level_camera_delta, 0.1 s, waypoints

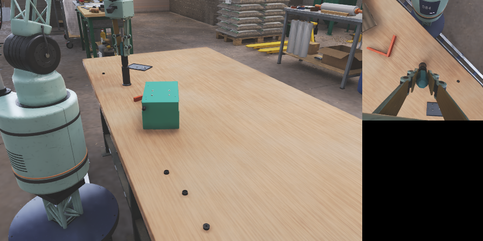R -294 353 1447, 1 100 0, -85 0 52, 33. Base. Camera 538, 0 46 89, 100 0 0

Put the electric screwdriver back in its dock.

R500499500499501500487 B500500500
